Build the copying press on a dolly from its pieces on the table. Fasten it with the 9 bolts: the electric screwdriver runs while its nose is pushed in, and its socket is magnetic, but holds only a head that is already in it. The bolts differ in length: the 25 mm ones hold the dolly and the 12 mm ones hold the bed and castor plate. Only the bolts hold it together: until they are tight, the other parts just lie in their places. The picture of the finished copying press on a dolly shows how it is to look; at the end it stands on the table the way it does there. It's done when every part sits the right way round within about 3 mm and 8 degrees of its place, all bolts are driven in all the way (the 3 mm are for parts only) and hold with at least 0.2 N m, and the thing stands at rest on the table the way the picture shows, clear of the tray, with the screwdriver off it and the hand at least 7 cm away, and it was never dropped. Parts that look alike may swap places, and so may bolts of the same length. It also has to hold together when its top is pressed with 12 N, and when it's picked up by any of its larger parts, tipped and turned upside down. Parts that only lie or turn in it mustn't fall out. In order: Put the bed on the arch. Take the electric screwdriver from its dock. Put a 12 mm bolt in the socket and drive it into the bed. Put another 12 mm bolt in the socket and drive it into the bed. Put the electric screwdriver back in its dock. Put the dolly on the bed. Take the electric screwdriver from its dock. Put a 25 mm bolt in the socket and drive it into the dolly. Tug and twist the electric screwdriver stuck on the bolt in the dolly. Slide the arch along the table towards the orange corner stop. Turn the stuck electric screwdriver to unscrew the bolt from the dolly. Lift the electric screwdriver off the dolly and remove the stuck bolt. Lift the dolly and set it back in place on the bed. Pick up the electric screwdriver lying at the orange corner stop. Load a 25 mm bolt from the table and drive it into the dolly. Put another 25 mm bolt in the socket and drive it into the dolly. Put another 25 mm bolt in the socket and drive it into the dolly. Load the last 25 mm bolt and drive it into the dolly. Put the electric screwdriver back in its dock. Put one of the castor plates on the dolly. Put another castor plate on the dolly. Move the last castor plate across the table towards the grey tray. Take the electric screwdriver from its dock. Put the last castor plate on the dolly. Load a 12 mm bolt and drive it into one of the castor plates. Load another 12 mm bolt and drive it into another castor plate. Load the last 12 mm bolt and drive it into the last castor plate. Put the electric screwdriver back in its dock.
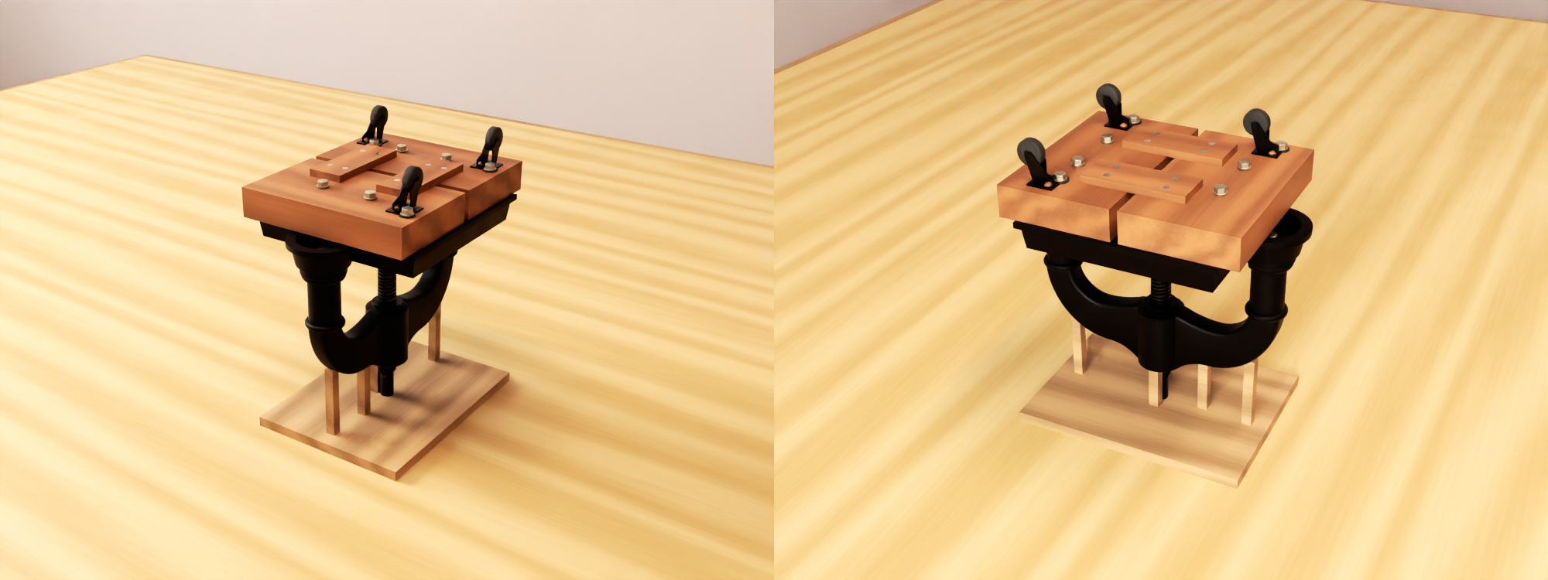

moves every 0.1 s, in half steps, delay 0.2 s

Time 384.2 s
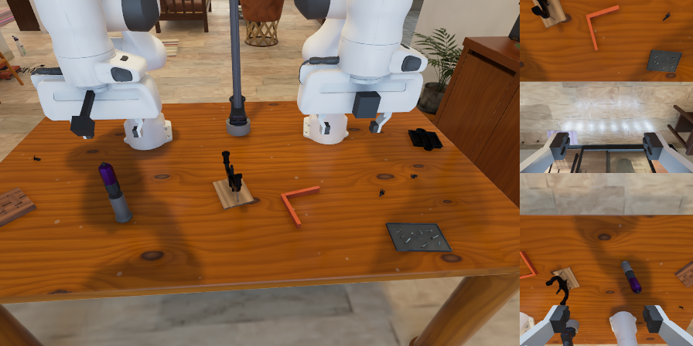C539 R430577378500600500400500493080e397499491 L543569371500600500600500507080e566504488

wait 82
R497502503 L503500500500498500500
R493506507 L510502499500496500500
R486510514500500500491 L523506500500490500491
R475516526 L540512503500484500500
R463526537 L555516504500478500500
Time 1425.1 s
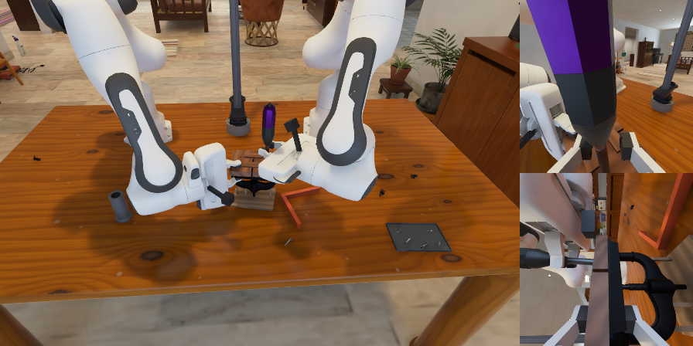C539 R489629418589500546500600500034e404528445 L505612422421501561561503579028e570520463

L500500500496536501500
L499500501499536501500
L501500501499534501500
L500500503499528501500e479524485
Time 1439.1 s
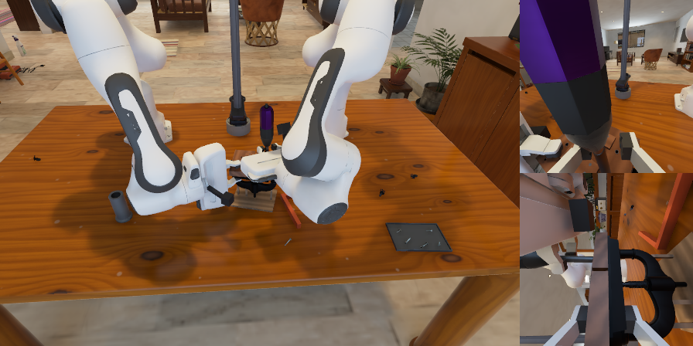C539 R488629418589500546500600500033e404528445 L506612422456505590590507544028e564532453

hold
hold
hold
hold
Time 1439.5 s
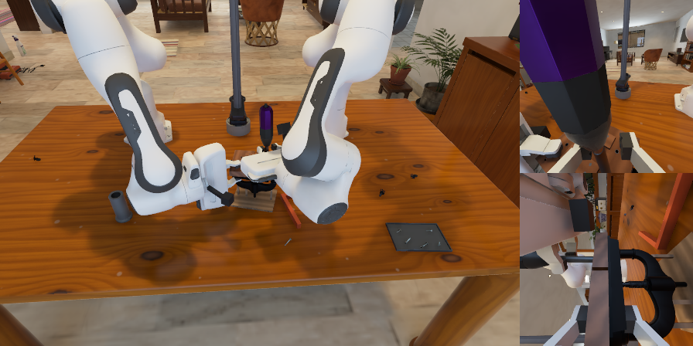C539 R488629418589500545500600500034e404528445 L506612422456505590590507544028e564532453

hold
hold
hold
hold
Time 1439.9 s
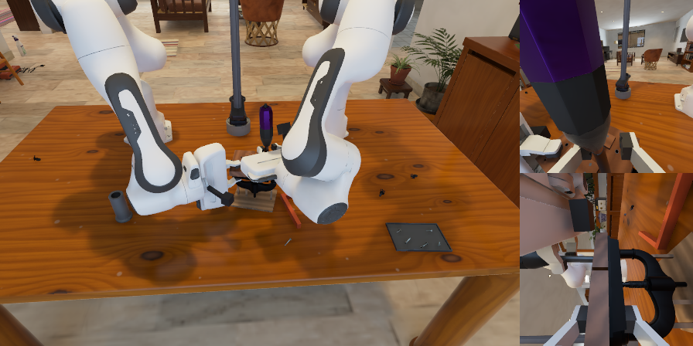C539 R488629418589500545500600500033e404528445 L506612422456505590590507544028e564532453

hold
hold
hold
hold
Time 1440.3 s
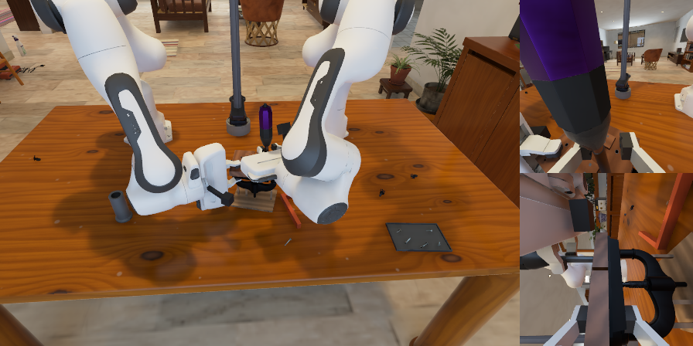C539 R488629418589500545500600500033e404528445 L506612422456505590590507544028e564532453

hold
hold
hold
hold
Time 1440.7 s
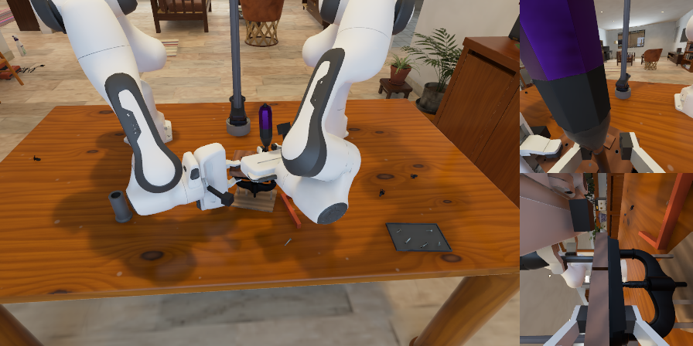C539 R488629418589500545500600500033e404528445 L506612422456505590590507544028e564532453

hold
hold
hold
hold
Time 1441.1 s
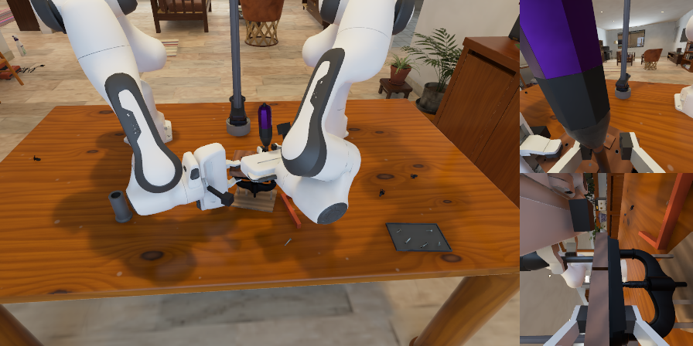C539 R488629418589500545500600500033e404528445 L506612422456505590590507544028e564532453

hold
hold
L500500494507500493500
L497500489515502484500
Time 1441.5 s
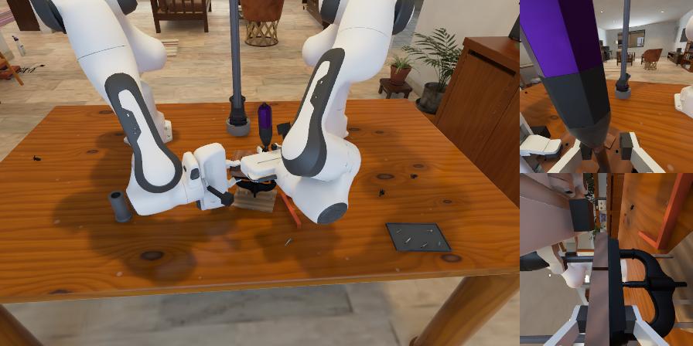C539 R488629418589500546500600500034e404528445 L506612422456505590590507544028e564532453

L497502489514502486500
hold
hold
L499500501501500501472
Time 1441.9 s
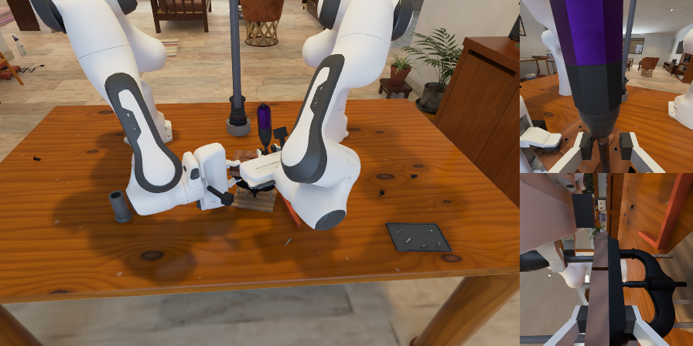C539 R488629418589500546500600500033e404528445 L506612420457501590590496543028e564535451

hold
hold
hold
hold
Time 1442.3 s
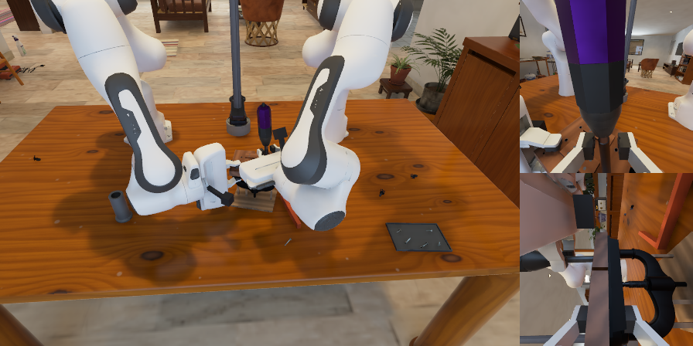C539 R488629418589500546500600500033e404528445 L506612420457500590590496543017e564535451

hold
hold
L501500499499500501500
hold
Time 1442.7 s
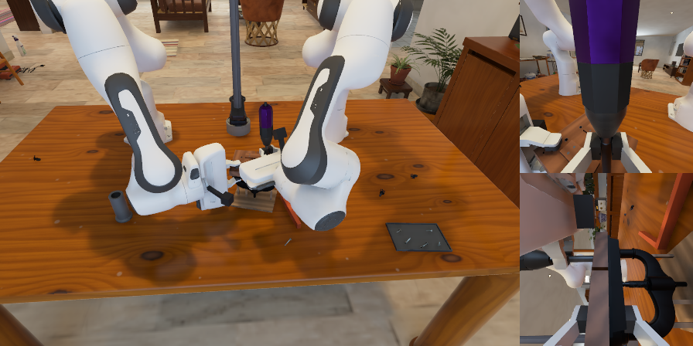C539 R488629418589500545500600500034e404527445 L506612420456500590590495544010e564535451

L501498501499492504500
L501500501499488501500
L500500500499480501500
L501500499497470503500
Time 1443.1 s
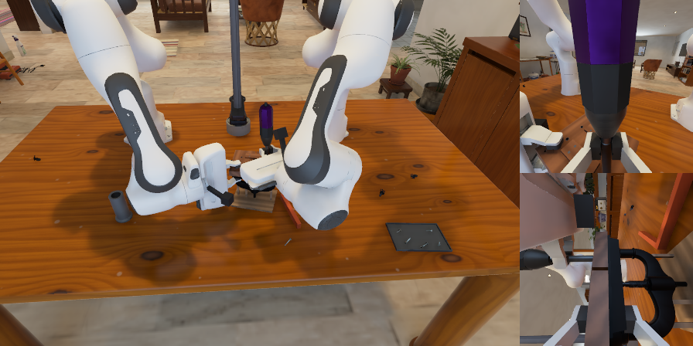C539 R488629418589501546500600500033e404527445 L506612420452501588588494548010e564533452

L501500499499464501500
L501500499499464501500
L501500499499462501500
L500500500497464500500
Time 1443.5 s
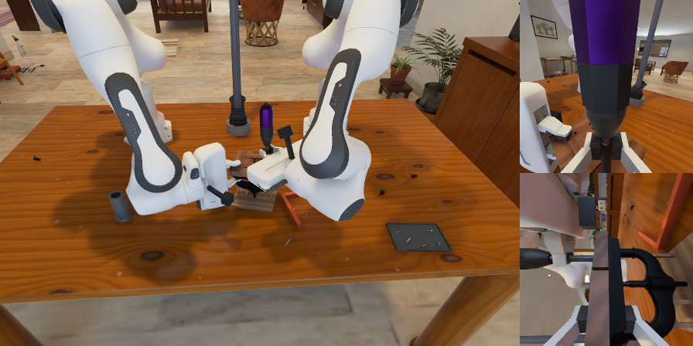C539 R488629418589500546500600500033e404527445 L505612420433500574574495567010e568527457

L501500501497466500500
L501500501497464500500
L501500501499464501500
L501500501499466499500
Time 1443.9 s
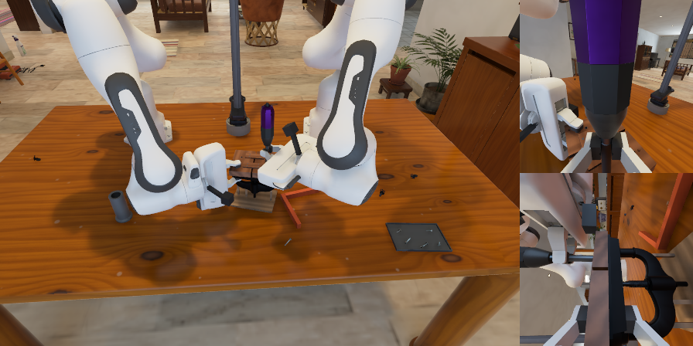C539 R488629418589500546500600499033e404527445 L505612419415500552552496585010e570520463

L501500501499466499500
L503498503499468499500
L503500503499468499500
L501500501499466499500
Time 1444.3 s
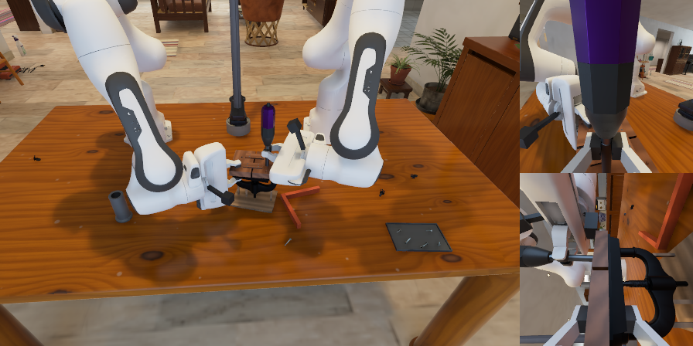C539 R489629418589501546500600499034e404527445 L505612419404500529529495596010e571514470

L501500501500466500500
L503500503500466500500
L503500503499464499500
L503500503499466499500
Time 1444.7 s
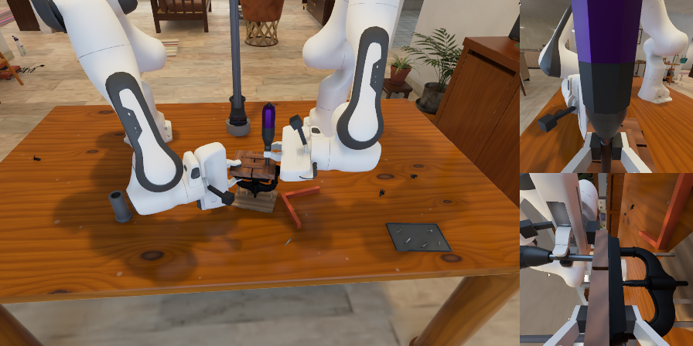C539 R489629418589501546500600499034e404527445 L505612418400500506506495600010e570510475

L501500501497464500500
L500500503499464499500
L500500503499464499500
L501500504499466499500
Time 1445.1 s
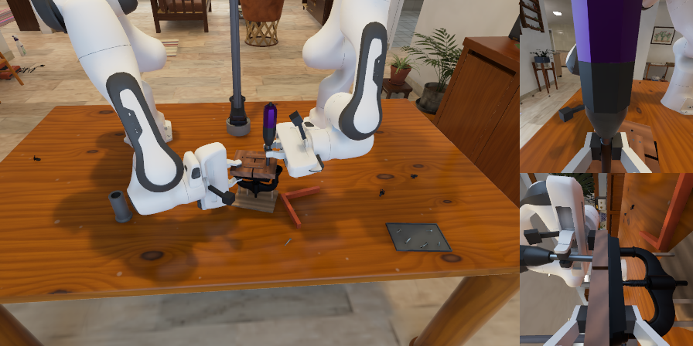C539 R489629419589500546500600499034e404527445 L505612418402501480480495598010e569506482

L500500503499470499500
L500500506499478499500
L501500504499484499500
L501500504500494500518
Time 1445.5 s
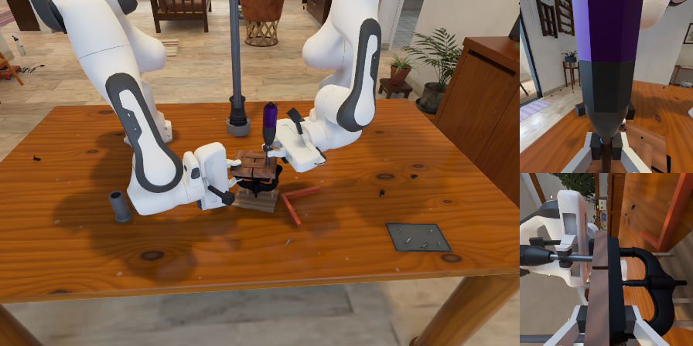C539 R489629419589500546501600499034e404528445 L506612418410501456456495590010e567503489

hold
hold
L499500504
hold
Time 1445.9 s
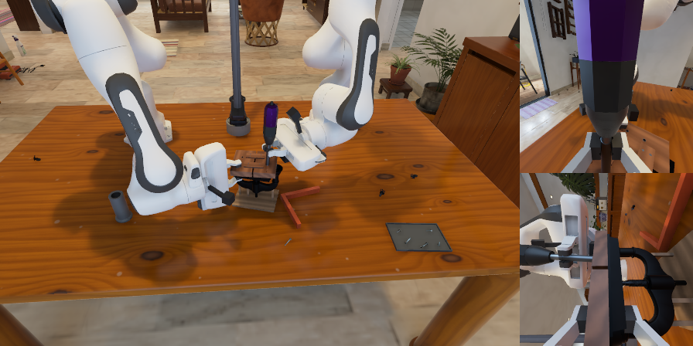C539 R489629419589500546501600499034e404528445 L506612418412500453453495588010e566503489

L499500504
L500500503500500497500
hold
hold
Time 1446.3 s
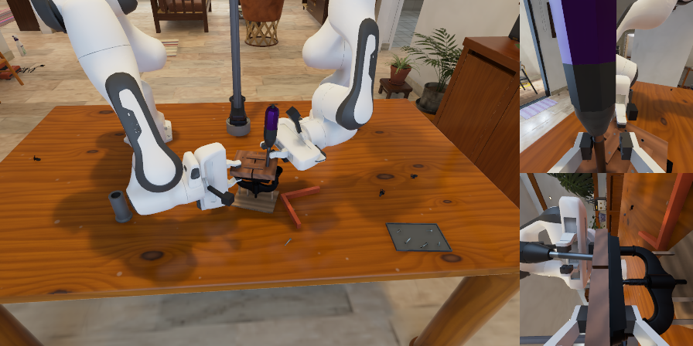C539 R489629418589500546500600500033e404527445 L506612418412501453453495588028e566503490

L500500500500506500500
L499500501499514501500
L500500500497522500500
L499500501497530500500
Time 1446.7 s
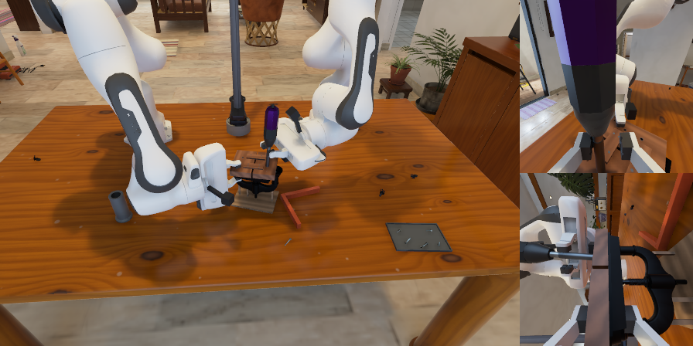C539 R489629418589500546500600500033e404528445 L506612418410501456456496590028e566503490

L499500501497534500500
L500500503497536500500
L500500503497536500500
L500500503497536500500
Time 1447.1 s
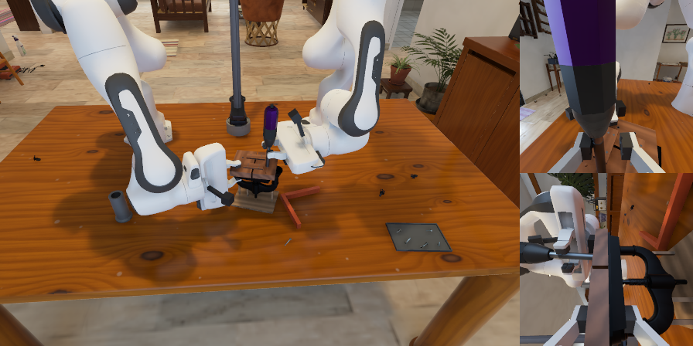C539 R489629418589500546500600500034e404528445 L505612419403500477477498597028e568505485

L499500504496536501500
L500500503496534501500
L500502503497534500500
L500500503497536500500
